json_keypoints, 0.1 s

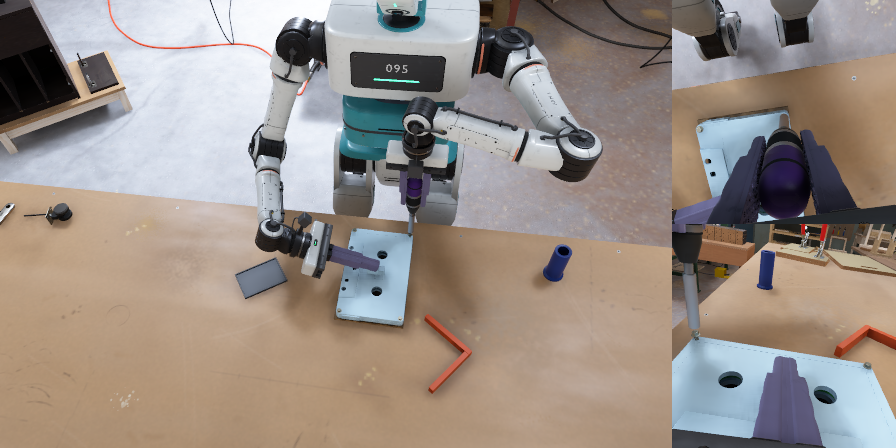R 419 -18 66, -1 95 -32, 100 1 1, 0. L 295 62 177, 0 0 -100, 2 100 0, 35. Base. Camera 1151 72 1210, -59 -14 -80, -16 99 -5
{"right": {"points": [419.6, -132.1, 103.9, 408.8, -18.5, 65.5, 428.8, -18.3, 65.7]}, "left": {"points": [294.6, 61.5, 297.2, 295.5, 89.0, 177.3, 294.3, 34.4, 177.2]}, "base": [0.0, 0.0, 0.000]}

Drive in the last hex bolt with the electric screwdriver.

{"right": {"points": [419.0, -132.2, 99.4, 407.8, -19.4, 58.8, 428.0, -19.2, 58.9]}, "left": {"points": [297.0, 60.8, 292.2, 297.5, 83.1, 172.2, 296.5, 38.6, 172.2]}, "base": [0.0, -0.1, 0.000]}
